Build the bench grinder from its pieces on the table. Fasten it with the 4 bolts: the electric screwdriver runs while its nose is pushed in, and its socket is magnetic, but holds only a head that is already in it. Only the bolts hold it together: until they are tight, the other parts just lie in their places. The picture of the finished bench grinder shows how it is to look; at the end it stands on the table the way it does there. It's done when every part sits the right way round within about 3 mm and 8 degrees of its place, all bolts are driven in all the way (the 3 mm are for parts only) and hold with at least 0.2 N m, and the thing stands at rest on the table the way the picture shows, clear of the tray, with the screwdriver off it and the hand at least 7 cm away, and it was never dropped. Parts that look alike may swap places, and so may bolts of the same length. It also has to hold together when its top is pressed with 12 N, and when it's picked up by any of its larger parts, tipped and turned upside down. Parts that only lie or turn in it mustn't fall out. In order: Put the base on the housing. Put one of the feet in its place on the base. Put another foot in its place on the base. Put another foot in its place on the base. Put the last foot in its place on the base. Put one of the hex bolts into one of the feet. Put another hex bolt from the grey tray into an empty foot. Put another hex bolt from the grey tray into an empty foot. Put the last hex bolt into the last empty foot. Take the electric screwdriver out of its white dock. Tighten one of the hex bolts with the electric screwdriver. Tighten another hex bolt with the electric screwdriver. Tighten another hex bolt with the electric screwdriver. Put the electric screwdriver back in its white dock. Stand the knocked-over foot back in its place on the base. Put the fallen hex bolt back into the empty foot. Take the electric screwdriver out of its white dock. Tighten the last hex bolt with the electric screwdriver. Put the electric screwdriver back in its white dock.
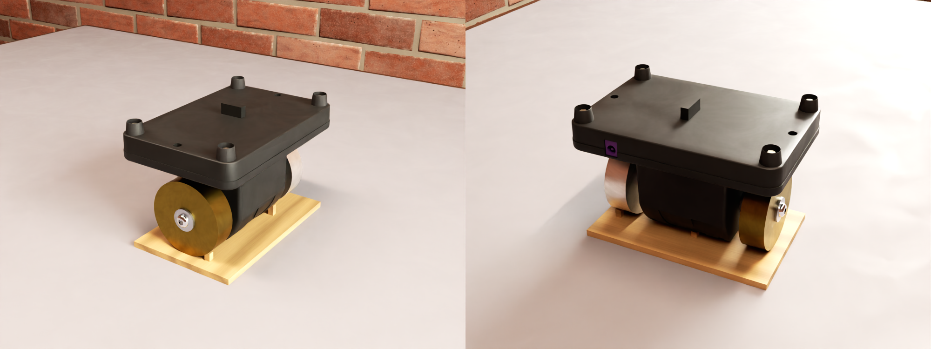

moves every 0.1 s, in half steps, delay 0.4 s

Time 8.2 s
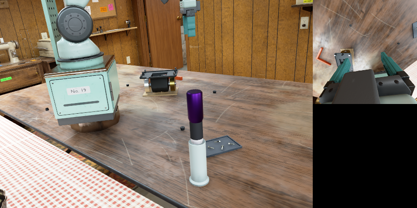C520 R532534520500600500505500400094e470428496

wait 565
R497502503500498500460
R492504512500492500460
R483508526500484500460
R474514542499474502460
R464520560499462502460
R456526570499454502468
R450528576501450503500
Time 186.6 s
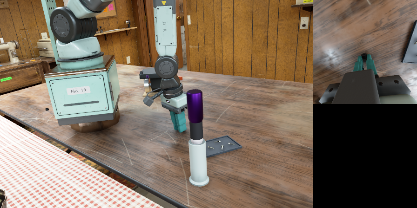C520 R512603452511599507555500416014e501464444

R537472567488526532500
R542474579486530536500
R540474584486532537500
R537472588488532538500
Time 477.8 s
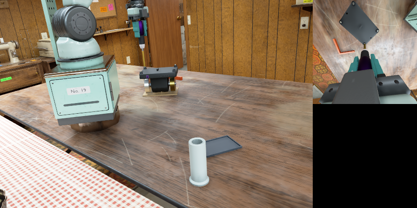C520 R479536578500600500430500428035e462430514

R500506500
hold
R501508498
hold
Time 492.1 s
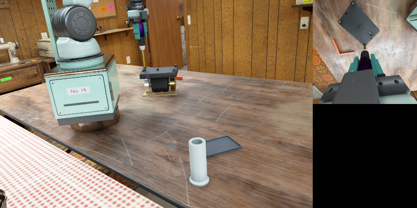C520 R479538578500600500430500428035e462430515

hold
hold
R498514499
hold
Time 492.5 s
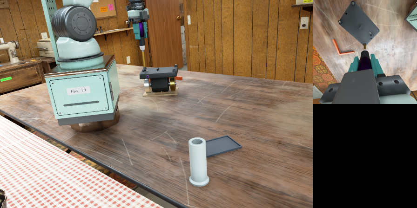C520 R479538578500600500430500428035e462430515

R500498500500500500500
hold
hold
hold
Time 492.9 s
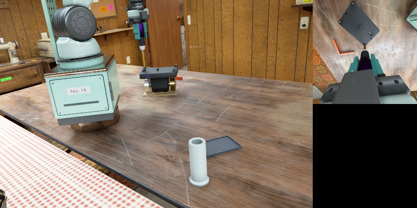C520 R479538578500600500430500428035e462430515

hold
hold
hold
hold
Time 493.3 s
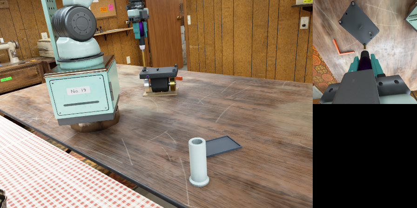C520 R479537578500600500430500428035e462430515

hold
hold
hold
hold
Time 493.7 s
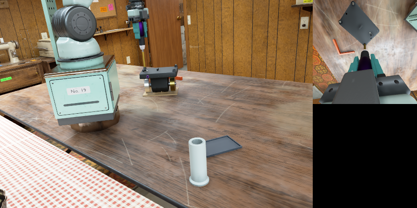C520 R479537578500600500430500428035e462430515

hold
R498504499
hold
R498502499
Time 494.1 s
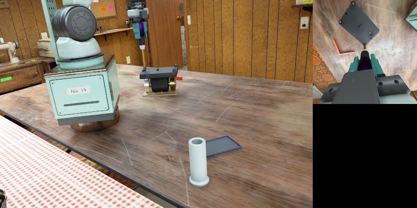C520 R479537578500600500430500429035e462430515

R498502499501500503500
R500502500
hold
hold
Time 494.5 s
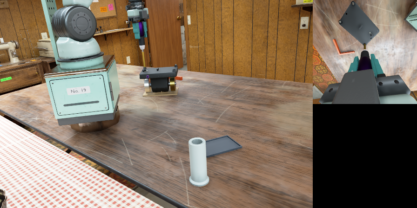C520 R479537578501600500430500428035e462430515

hold
hold
hold
hold
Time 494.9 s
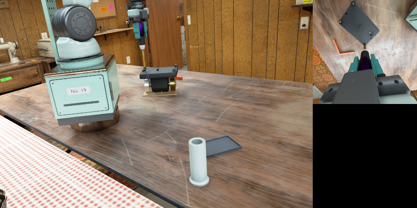C520 R480537578500600500430500429035e462430515

hold
hold
hold
hold
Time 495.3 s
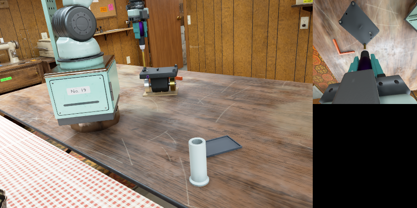C520 R480537578500600500430500429035e462430515

hold
hold
hold
hold
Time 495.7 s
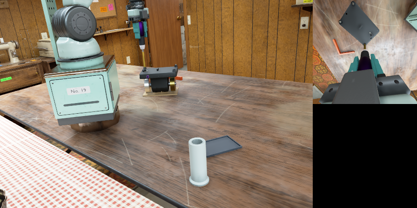C520 R480537578500600500430500429035e462430515

hold
hold
hold
hold
hold
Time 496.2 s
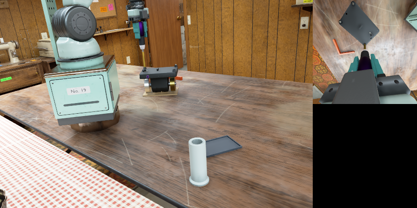C520 R480537578500600500430500429035e462430515

hold
hold
hold
hold
